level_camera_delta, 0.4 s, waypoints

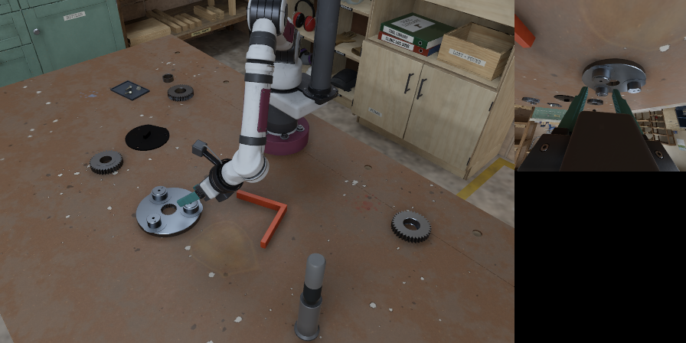R -155 697 736, -59 71 39, -56 0 -83, 47. Camera 758, 0 65 76, 100 0 0

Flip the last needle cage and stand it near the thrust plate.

R500497500500500500500
